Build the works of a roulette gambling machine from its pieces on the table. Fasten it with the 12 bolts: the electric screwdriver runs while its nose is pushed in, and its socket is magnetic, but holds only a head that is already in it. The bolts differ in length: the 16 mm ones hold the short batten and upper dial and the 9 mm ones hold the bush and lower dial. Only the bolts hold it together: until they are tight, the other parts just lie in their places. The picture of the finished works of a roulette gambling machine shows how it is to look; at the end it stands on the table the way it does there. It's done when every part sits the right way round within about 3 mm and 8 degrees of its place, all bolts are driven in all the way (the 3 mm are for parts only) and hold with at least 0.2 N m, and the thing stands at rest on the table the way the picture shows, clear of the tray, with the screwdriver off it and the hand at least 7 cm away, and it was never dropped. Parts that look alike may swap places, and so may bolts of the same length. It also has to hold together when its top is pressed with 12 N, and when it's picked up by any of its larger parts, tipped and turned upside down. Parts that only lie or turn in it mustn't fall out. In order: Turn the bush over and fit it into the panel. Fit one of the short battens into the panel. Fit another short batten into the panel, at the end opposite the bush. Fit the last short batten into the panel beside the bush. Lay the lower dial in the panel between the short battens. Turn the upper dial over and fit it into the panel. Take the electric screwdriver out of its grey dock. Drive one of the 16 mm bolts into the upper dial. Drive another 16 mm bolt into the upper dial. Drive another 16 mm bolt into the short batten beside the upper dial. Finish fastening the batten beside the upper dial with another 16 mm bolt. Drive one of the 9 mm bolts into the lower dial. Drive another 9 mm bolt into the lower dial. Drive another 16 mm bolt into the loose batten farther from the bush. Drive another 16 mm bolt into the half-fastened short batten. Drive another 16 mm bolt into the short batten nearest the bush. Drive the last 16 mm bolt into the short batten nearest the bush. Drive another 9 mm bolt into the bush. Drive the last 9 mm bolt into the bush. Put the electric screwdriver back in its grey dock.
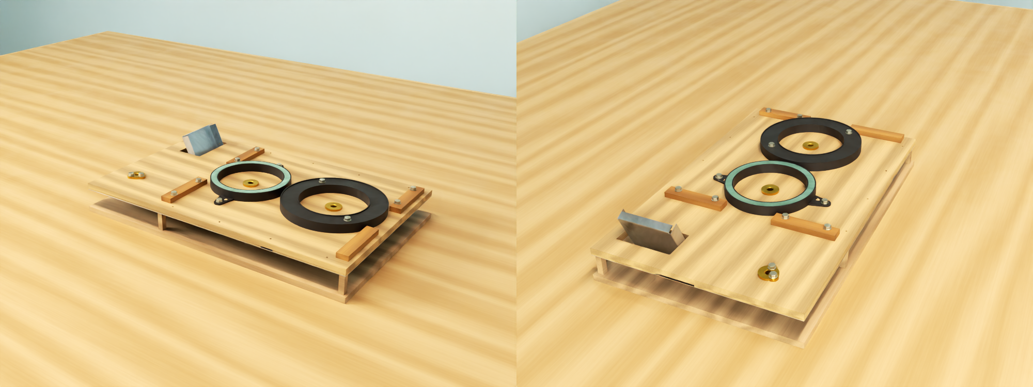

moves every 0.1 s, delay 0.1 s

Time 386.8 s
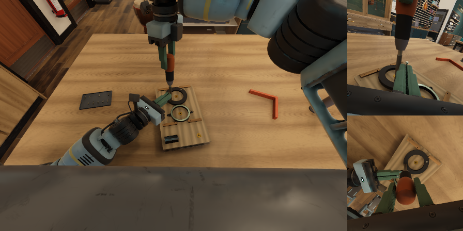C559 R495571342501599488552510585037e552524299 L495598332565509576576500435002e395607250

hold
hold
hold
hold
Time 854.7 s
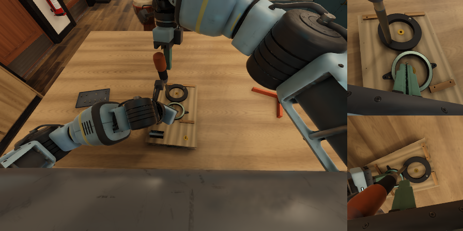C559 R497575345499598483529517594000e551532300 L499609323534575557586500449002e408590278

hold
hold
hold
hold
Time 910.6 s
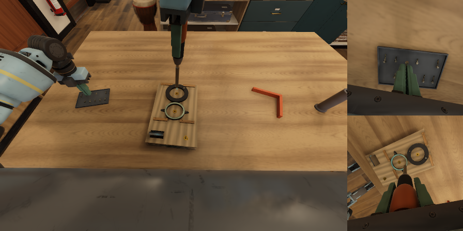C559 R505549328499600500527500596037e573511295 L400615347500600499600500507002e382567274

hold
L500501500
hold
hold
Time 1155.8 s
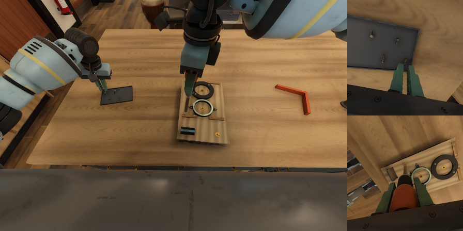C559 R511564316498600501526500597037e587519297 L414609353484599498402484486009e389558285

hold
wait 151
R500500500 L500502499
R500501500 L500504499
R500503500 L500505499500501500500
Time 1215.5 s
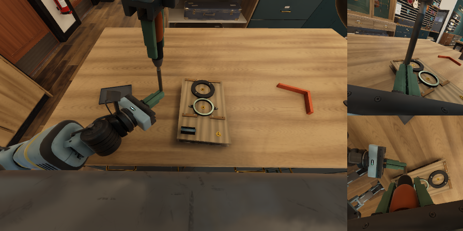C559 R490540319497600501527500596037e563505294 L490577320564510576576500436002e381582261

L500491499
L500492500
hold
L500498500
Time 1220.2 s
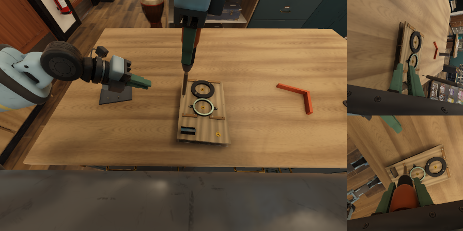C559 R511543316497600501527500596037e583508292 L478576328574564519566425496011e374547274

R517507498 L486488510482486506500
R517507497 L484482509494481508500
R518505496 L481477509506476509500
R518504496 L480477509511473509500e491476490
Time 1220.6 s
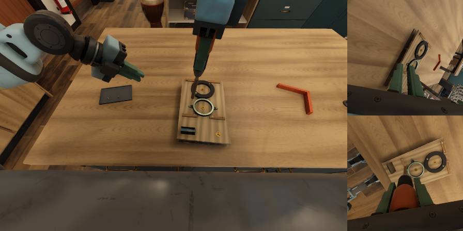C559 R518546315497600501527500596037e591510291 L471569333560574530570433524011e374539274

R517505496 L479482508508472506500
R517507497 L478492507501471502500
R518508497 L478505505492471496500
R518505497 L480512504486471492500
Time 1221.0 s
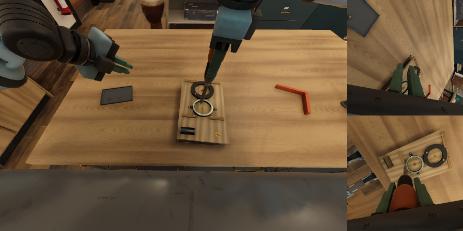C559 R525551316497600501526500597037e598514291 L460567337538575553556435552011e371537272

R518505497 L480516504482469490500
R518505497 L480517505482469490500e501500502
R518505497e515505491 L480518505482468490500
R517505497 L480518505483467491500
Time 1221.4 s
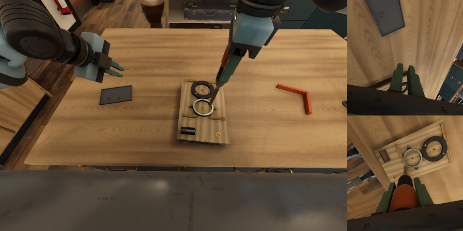C559 R533553314497600501526500597037e605516288 L451573339527584547513449585011e371537272

R516504498 L481518506484467492500
R516507499 L480520505484467492500
R515507498 L481518504485467492500
R514507497 L481517503486466493500e503501503
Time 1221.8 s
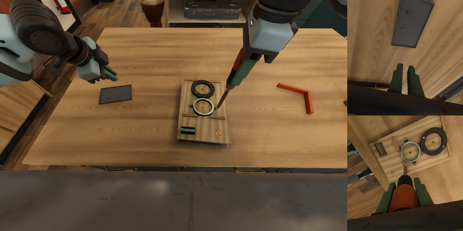C559 R541554311497600501527500596037e612517281 L444580340517591537463471589011e373538273

R513507497 L482517503486466494500
R512507497 L482517503486466495500
R509506498 L481519503485465496500
R507505498 L481519504486465497500
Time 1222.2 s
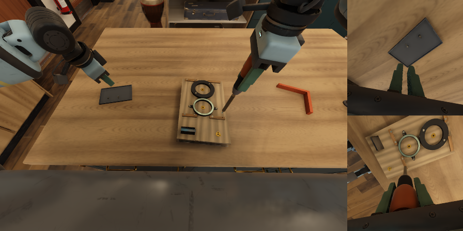C559 R546558310497600501527500596037e617520278 L436588341509597522421493561011e376540276

R507505499 L482519503488465498500e506503506
R507504499 L482520503489465499500
R505503499 L483518504489467500500
R502502499 L484519503490470501500
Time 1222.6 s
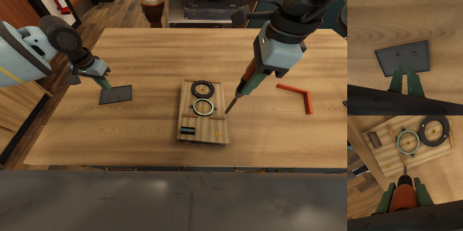C559 R549561310497600501527500596037e619521277 L428597343503600507401502513011e379543279

R501502500 L488518502493477502500
R501502500 L492519501495485502500
R501501500 L496517500498493501500
R501501500 L498515499500497500500
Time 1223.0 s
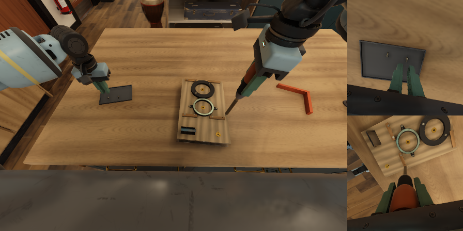C559 R550562310497600501527500596037e620522276 L424606344500600499401500487011e381546280

L499510500
L500505500
hold
hold
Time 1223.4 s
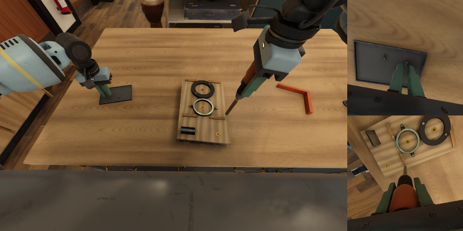C559 R550562310497600501527500596037e620522276 L424608344500600500401500487011e381547280

L500500500
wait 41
R499500500 L500501501500501500500
R498501500 L500503501500502500500
R498503500 L500504501500502500500
R497504500 L499504502500502501500
R497503500 L499505502500502501500e502498502
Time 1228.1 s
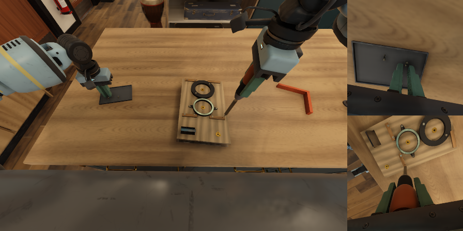C559 R549564310497600501527500596037e619523277 L424610344500600500400500490011e381548280

R498502500 L500506501500501500500
L500504500
hold
R500499500
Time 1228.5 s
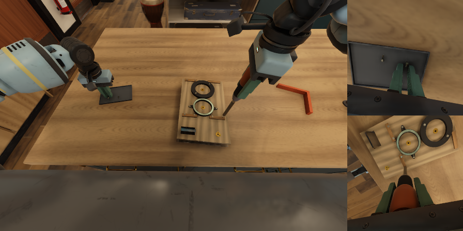C559 R548565310497600501527500596037e619523277 L424611345500600500400500491011e382548281

L500500500500500500489
hold
hold
hold
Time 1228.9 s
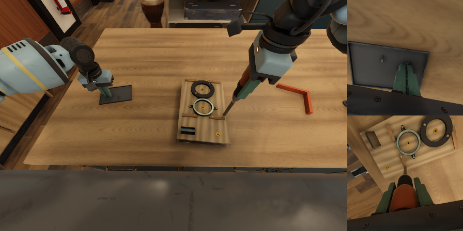C559 R548565310497600501527500596037e619523277 L424611345500600500400500491002e382548281

hold
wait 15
R500500500
R500501500
R500502500
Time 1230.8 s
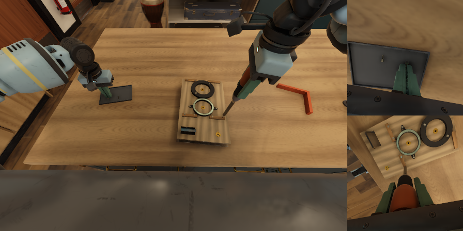C559 R548565310497600501527500596037e619523277 L424611345500600500400500491002e382548281

R500502501
hold
R499500500
hold
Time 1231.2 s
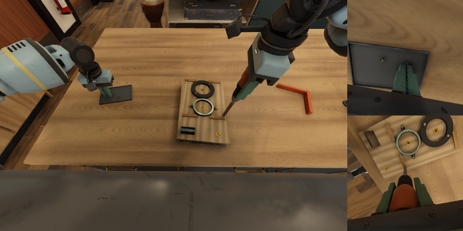C559 R548566310497600500527500596037e619524278 L424611345500600500400500491002e382548281

hold
hold
R500500500
R500502500
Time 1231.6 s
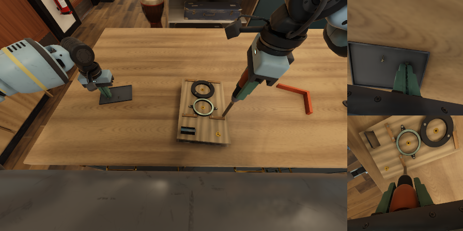C559 R548566310497600501527500596037e619524278 L424611345500600500400500491002e382548281

R500504500
R500505500
R500504500
R499504500
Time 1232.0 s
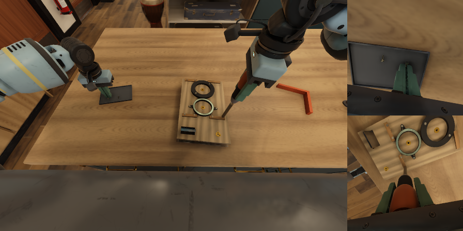C559 R548568310497600501527500596037e619525278 L424611345500600500400500491002e382548281

R499505501
hold
R500503500
R500503500
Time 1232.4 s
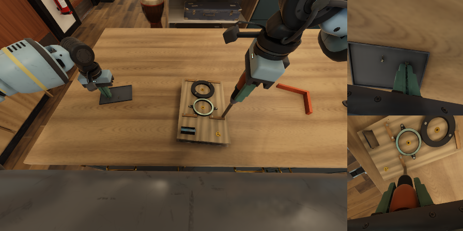C559 R548568310498600500527500596037e619525278 L424611345500600500400500491002e382548281

hold
R500504501
hold
hold
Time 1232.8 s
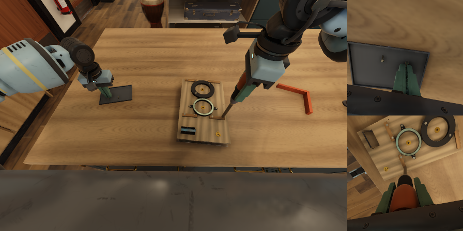C559 R548569310497600500527500596037e619525278 L424611345500600500400500491002e382548281

hold
R499503500
hold
hold
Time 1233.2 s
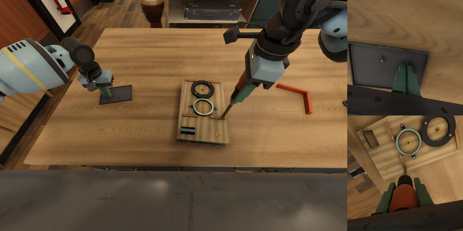C559 R548569310497600501527500596037e619525278 L424611345500600500400500491002e382548281

R500504501
hold
hold
L500497501
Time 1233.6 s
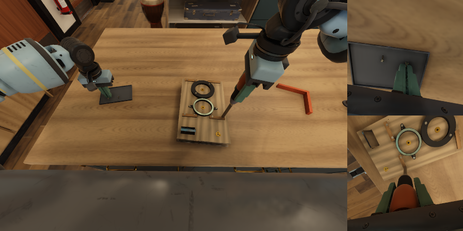C559 R548569310497600500527500596037e619525278 L424611345500600500400500491002e382548281

L500494501
R499504500 L501491500
L502491499
L508489499500497498500
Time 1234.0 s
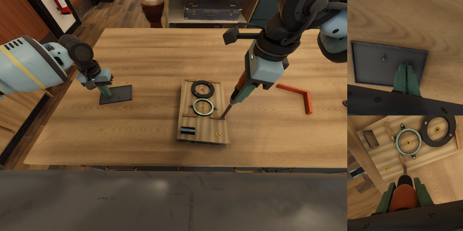C559 R548569310498600501527500596037e619525278 L424608345500600500400500491002e382547281

L517487499500493497500
L532488498499488495500
R500504501 L545491498498483492500
L551494498498481491500e516502512
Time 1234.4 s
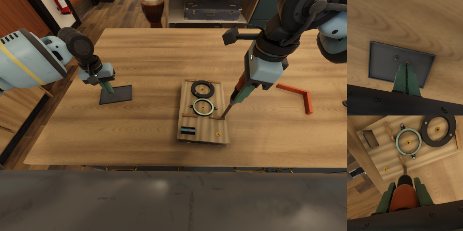C559 R548569310498600501527500596037e619525278 L435603344506600499403506477002e385547284

L555493499498480490500
L556494498497480490500
R500504500 L559496496495479489500e521506514
L557495496495479489500
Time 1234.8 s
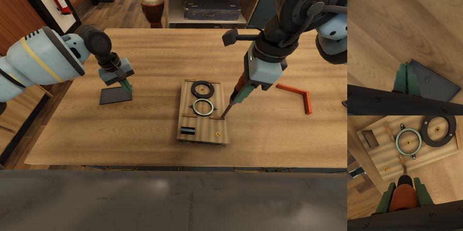C559 R547570312497600500526500597037e618526281 L460601344523597499419519444002e393549290

L556493497494480490500
L556493496493480490500
R499504501 L557495495493480490500e526506510
L556495495492480490500
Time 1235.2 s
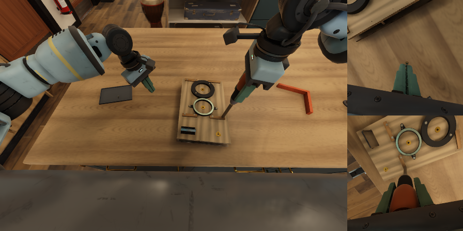C559 R548569310497600501527500596037e619525278 L484598341536593499440522423002e405551295

L555494495491481490500
R500504500 L556494496490481490500e529506509
R500504500 L556492499490481490500
L555493498490482490500
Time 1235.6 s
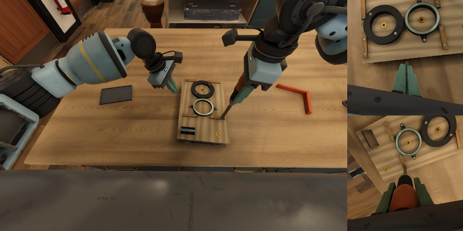C559 R548570310497600501527500596037e619526278 L512595339551586498471515405002e419554299

L553494498489483490500
L546500499490485491500
L539504500492488492500e525507500
R499504501 L526509500494492495500
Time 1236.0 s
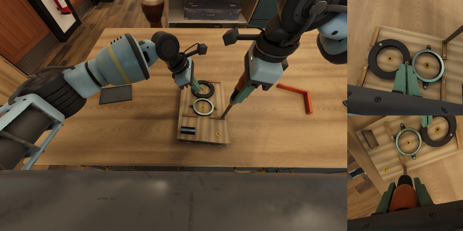C559 R548570310497600501527500596037e619525278 L531594338562579499493504400002e432557300

L514513499497495498500
L505513499499498499500
R500504500 L501510499
L500508500
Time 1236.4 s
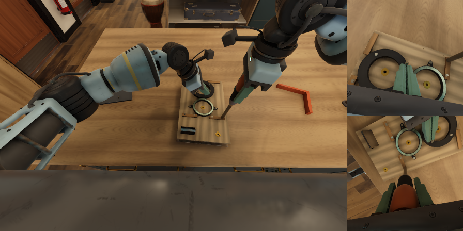C559 R548570311498600500527500596037e619526278 L536599338564576499499499400002e435561299

hold
L500501500
L500501500
hold
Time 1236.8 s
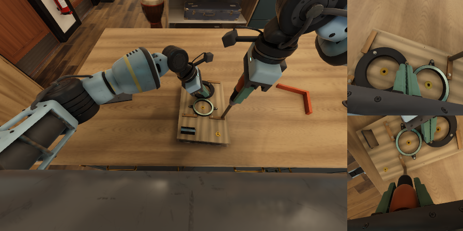C559 R548570310497600501526500596037e619526278 L536600338564576499499500400002e435562299

R499504501
hold
hold
R500500500
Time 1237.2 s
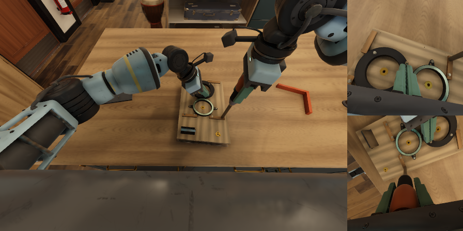C559 R548570311498600500527500596037e619526278 L536600338564576499499500400002e435562299

R500495500
R500492500
R500489500
R499491500
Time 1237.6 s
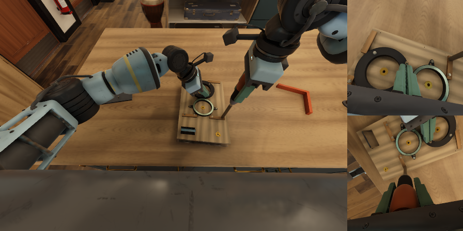C559 R548568310497600501527500596037e619525278 L536600337564576499499499400002e435562299

hold
R500499500
hold
hold
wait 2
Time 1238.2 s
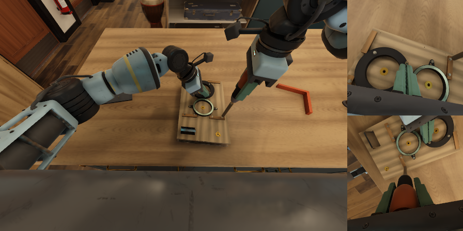C559 R548567310497600501527500596037e619525278 L536600337564576499499499400002e435562299

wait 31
R500497500 L500498500
R499493500 L501494500
R494488501 L501491500
R488483503 L500491500
R479478505 L494489498499502496500
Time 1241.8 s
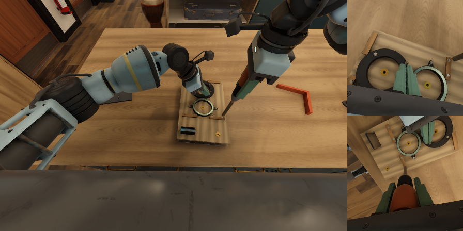C559 R546563311497600501527500596037e616522279 L537598337564577499499500400002e435560299

R470476507 L488487495498505492500
R463475508 L480486488496508486500
R459473507e462480517 L474486481495511480500
R456472507 L467486477494514475500e461533480
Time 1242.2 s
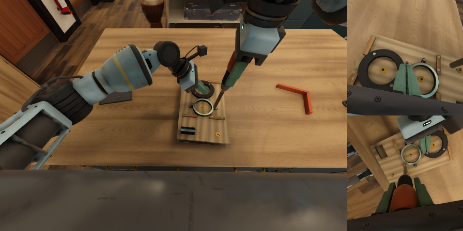C559 R533553314497600501527500596037e602515287 L530592334575565490489497401002e423567296

R456473508 L462486475494515472500
R459476508 L462486477495513473500
R464483507 L465490479495512476500
R473490506 L474491484496509482500
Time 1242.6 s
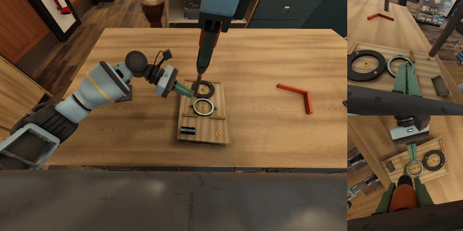C559 R514542317497600500527500596037e584507292 L514586324590531470469498405002e410581285

R481497505 L483494489497505488500
R490501503 L491497494499503494500
R496504501
hold
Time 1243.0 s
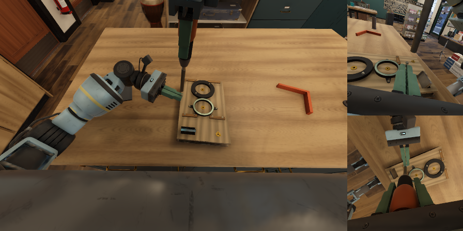C559 R507541319497600501527500596037e578507294 L507584320591516462462500408002e409585281

R501501500
hold
hold
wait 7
L500498499
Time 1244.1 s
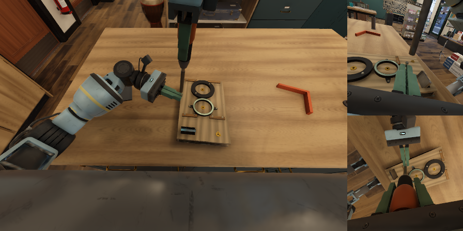C559 R507542319497600501527500596037e579507294 L508584320591516462462500408002e409585281

L500495498
L499494498
L499493499
L499494500
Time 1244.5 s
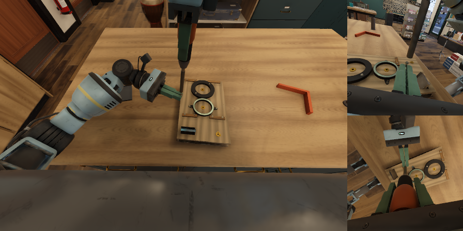C559 R507542319497600501527500596037e579507294 L507581319591516462462500408002e408584282

L500495500
L500496499
hold
L500500500
